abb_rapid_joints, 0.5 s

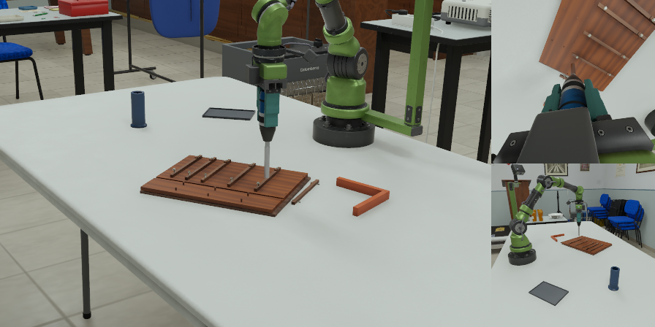R joints -18 33 14 74 -33 87 26, 442 228 181, 0 1 -100, -33 -95 -1, 37. Camera 1341 1396 598, -55 -76 -33, -81 58 2
MoveAbsJ [-18.4,33.4,13.9,73.8,-33.4,87.4,25.7], vmax, fine, tool0;
g_MoveTo 37.3;

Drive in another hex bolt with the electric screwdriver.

MoveAbsJ [-17.4,33.7,10.3,73.0,-31.6,87.6,36.1], vmax, fine, tool0;
g_MoveTo 0.0;
